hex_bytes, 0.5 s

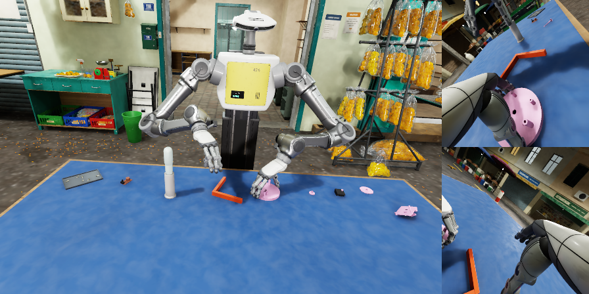R -10 476 823, 14 94 -31, 37 -34 -86, 104, tips 9 -10 133, 25 112 135, 6 113 135, -11 113 131. L 223 616 883, -1 100 -1, 86 1 52, 104, tips 8 18 130, 25 -117 133, 6 -117 132, -11 -113 131. Base. Camera 628, 2 43 90, 100 -5 0

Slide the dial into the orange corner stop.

80080080080080080000080080080080080080080080080080080080088C7377FC8097F4C730227F48028007FE80D7FE800800800800800800800800800
